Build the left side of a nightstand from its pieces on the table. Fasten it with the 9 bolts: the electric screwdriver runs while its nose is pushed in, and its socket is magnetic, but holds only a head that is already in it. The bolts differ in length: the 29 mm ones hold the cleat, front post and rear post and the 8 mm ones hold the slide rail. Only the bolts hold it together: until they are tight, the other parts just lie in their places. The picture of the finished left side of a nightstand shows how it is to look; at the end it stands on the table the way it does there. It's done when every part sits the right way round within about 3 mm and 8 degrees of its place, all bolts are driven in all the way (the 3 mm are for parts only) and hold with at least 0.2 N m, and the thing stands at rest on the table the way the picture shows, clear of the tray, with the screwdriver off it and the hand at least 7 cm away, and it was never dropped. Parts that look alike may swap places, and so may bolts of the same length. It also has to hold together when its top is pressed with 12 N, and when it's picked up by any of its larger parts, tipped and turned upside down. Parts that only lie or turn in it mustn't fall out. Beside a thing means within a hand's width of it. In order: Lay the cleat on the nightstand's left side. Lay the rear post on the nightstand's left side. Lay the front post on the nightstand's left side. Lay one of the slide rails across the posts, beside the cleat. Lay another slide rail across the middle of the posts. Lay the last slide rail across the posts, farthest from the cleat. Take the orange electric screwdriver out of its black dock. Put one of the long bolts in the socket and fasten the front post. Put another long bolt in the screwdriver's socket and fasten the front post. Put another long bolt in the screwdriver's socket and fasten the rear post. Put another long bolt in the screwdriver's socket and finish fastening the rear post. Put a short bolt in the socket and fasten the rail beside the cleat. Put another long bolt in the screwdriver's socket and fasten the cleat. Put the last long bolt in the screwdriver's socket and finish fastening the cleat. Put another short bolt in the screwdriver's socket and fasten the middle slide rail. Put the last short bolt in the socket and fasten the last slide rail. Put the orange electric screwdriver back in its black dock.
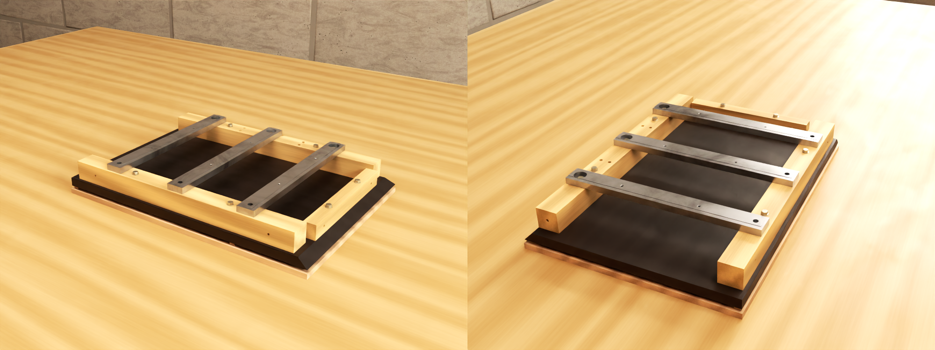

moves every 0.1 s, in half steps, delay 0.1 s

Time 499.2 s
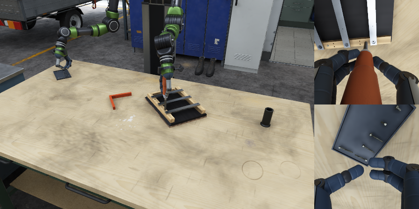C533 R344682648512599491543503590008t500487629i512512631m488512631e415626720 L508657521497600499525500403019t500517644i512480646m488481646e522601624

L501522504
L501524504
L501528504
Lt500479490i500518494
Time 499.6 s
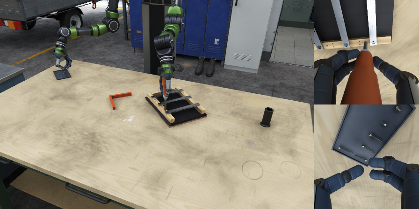C533 R343682648512599491543504590008t500487629i512512631m488512631e415626719 L508657521497600499524500403019t500516644i512480646m488481646e522601623

L501530504
hold
L503530506
hold
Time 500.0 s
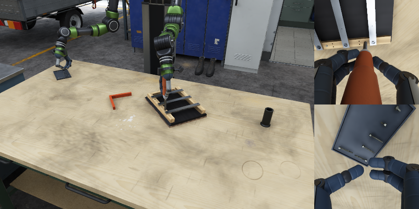C533 R343682648512599491543504590008t500487629i512512631m488512631e415626719 L508657521497600499524500403019t500516644i512479646m488481646e522600623

hold
hold
hold
hold
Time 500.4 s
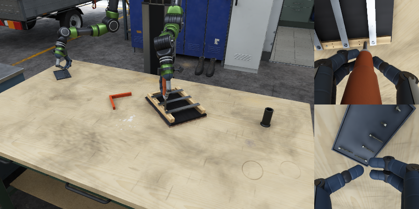C533 R343682648512599491543504590008t500487629i512512631m488512631e415626719 L508657521497600499524500403019t500516644i512479646m488481646e522600623

hold
hold
R500506500 L503530506
R497516500
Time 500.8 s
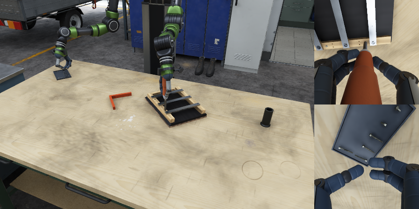C533 R343682648512599491543504590008t500487629i512512631m488512631e415626719 L508657521497600499524500403019t500516644i512479646m488481646e522600623

R494532500
R492544500
R492548500 L501530507
R494544500
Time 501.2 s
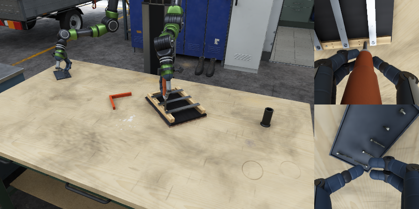C533 R342688648512599491543503590008t500487629i512512631m488512631e413626719 L508657521497600499524500403019t500516644i512479646m488481646e522600623

R496534499
R499524499
hold
L503530506
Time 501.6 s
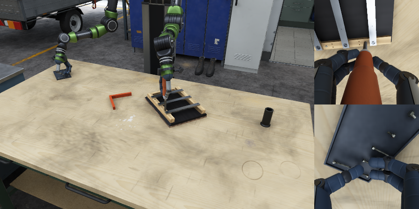C533 R341693648512599491543503590008t500487629i512512631m488512631e412625718 L508658521497600499524500403019t500516644i512479646m488481646e522600623

hold
hold
hold
hold
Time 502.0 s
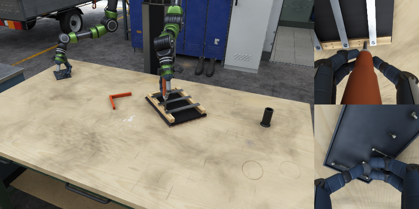C533 R341693648512599491543504590008t500487629i512512631m488512631e412625718 L508658521497600499524500403019t500516644i512479646m488481646e522600623

L503530506
R501500499
hold
R501502499
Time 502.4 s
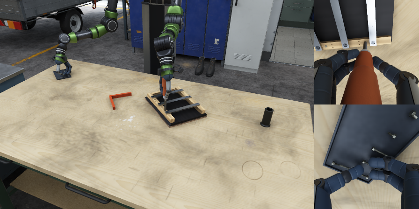C533 R341693648512599491543504590008t500487629i512512631m488512631e412625718 L508658521497600499524500403019t500516644i512479646m488481646e522600623

R501502499
R501504499 L501530507
R503504500
R503504500
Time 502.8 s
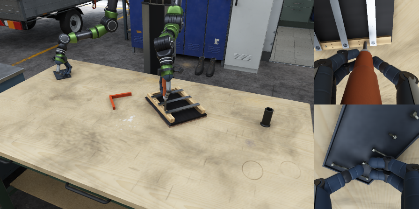C533 R341694648512599491543504590008t500487629i512511631m488512631e412625718 L508658521497600499524500403019t500516644i512479646m488481646e522600623

R503504500
R503506500 L503530506
R501506499
R501500499
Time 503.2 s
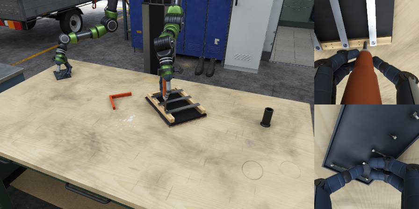C533 R341694648511599490543504590007t500487629i512511630m488511630e412625718 L508658521497600499524500403019t500516644i512479646m488481646e522600623

Ri500501501
hold
hold
hold
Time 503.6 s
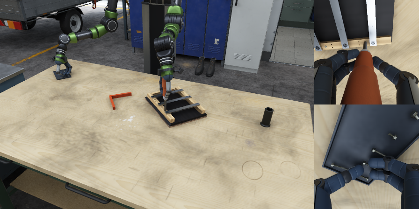C533 R341694648512599491543503590007t500487629i512511630m488511630e412625718 L508658521497600499524500403019t500516644i512479646m488481646e522600623

hold
Ri500501501 L501530507
Ri500501502
hold
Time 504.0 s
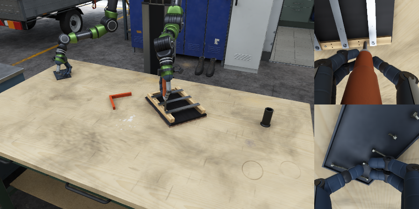C533 R341694648512599491543504590007t500487629i512511630m488511630e412625718 L508658521497600499525500403019t500516644i512479646m488481646e522600623

Ri500502502
hold
Rt500505500i500495500m500495500
L503532506
hold
R503502497t500505500i500496500m500495500
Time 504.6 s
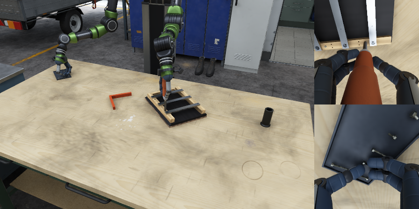C533 R341694648512599491543503590000t500491629i512507630m488508630e412625718 L508658521497600499524500403019t500516644i512479646m488481646e522600623

Rt500502499i500499499m500499499
Rt500503498i500498499m500498499
Rt500503497i500497498m500498498
Rt500504498i500496499m500496499
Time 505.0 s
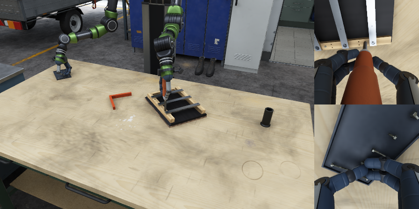C533 R341694648512599491543504590000t500494628i512505629m488505630e412625718 L508658521497600499524500403019t500516644i512479646m488481646e522600623

R501500499
Rt500501500i500499500m500499500
Rm500499500
Rt500501500i500499500 L501530507
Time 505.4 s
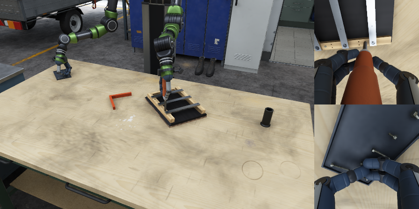C533 R341694648512599491543504590000t500496627i512503629m488504630e412625718 L508658521497600499524500403019t500516644i512479646m488481646e522600623

R501498499 L501524507
R501496499 L503514508
R501492499m500498499 L501506507
R503486500 L503498506
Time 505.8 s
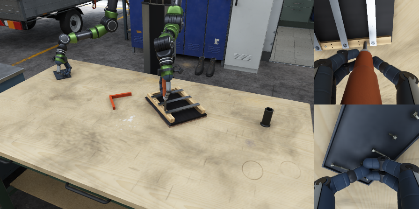C533 R341694648512599491543503590000t500496628i512503630m488504630e412625718 L508658521497600499524500403019t500516644i512479646m488481646e522601623

R503478500 L503490506
R506472500 L501482507
R511466497 L501476507
R516462496 L501464504i500518494
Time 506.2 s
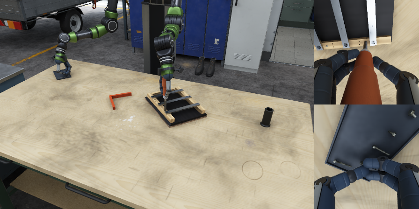C533 R342691648512599491543503590000t500496628i512503630m488504630e413626719 L508657521497600500525500403019t500517644i512479646m488481646e522602624

R518460496 L501452501
R520460494 L500448503
R518466493 L500450503
R516472493 L501456501
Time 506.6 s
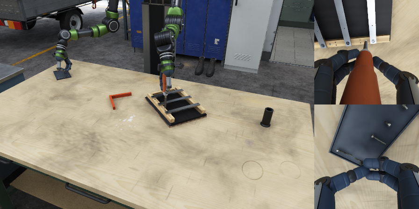C533 R344684647511599491543504590000t500496628i512503630m488504630e415626720 L508651522497600499525500403019t500516644i512479646m488481646e522601624

L501470501
hold
hold
R501498501 L501494504
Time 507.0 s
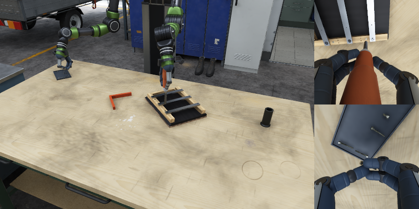C533 R346682646511599491543503590000t500496628i512503630m488504630e416626720 L508646521497600500524500403019t500516644i512479646m488481646e522601624

hold
hold
hold
hold
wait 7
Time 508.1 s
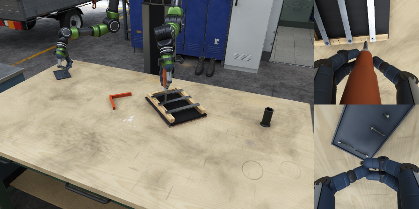C533 R346682646512599491543503590000t500496628i512503630m488504630e416626720 L508646522497600500524500403019t500516644i512479646m488481646e522601624

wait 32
R501498501500498500500 L497496506
R507496499499494501500 L487496510504500501500
R516494496497486503500 L470496524508498503500
R528492491496478504500 L451496541514496506500
R537490489493470507500 L434496558520494508500
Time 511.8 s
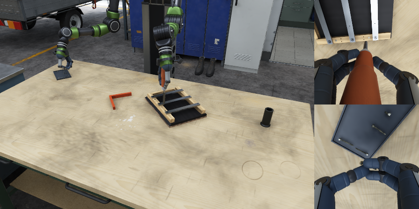C533 R348681645511599491537505593000t500496628i512503630m488504630e417627720 L504646524495600503525504403019t500516644i512479646m488481646e521601624

R545490483490462507500 L417498572524492510500
R548488480490458507500 L410498580528490511500
R551486480489456509500 L404500585528490511500
R552488479489456509500 L404500585530488513500
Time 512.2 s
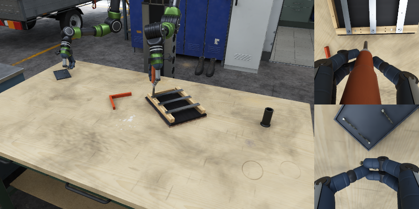C533 R355679642509599488516511598000t500496628i512503630m488504630e420627721 L491646537489598517529519406019t500516644i512479646m488481646e516602626

R554488480489454509500 L401500585530490513500
R552486479489454509500 L401498585530490513500
R554486480489454509500 L401498588530490513500
R552486479489454509500 L403498587530490513500
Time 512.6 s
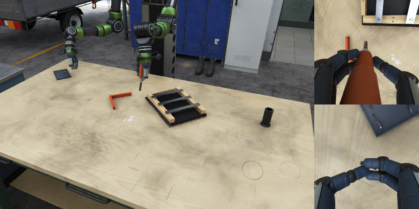C533 R363678638507598484490517598000t500496628i512503630m488504630e422628723 L474647550481593531533536412019t500516644i512479646m488481646e511602628

R555488479490456507500 L403500587531490514500
R554488477492456509500 L404502585531490514500
R555488479492454509500 L403500587530490513500
R552486479489454509500 L403502587530490513500
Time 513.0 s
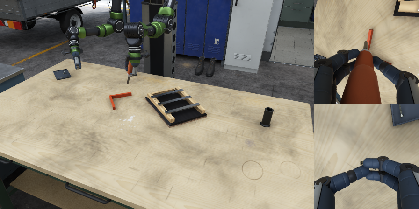C533 R372676634507598481466520592000t500496628i512503630m488504630e423628723 L458647564473585544534552422019t500516644i512479646m488481646e506602630

R552486479489454509500 L403502587530490513500
R552486479489454509500 L404502585530488513500
R554486480489454509500 L406502587530488513500
R555488481487454507500 L406502584530490513500
